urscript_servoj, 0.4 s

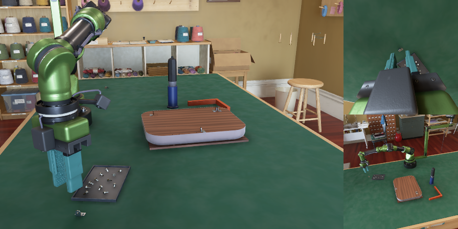R joints 57 61 -52 61 18 91 3, 90 -549 82, 0 0 -100, -74 67 0, 28. Camera 200 -1078 375, 15 94 -32, 99 -16 -1
servoj([0.9880, 1.0573, -0.9136, 1.0709, 0.3152, 1.5912, 0.0536])
rq_move(179)

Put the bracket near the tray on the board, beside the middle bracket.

servoj([0.9668, 1.0558, -0.8505, 1.1393, 0.3325, 1.4806, -0.2228])
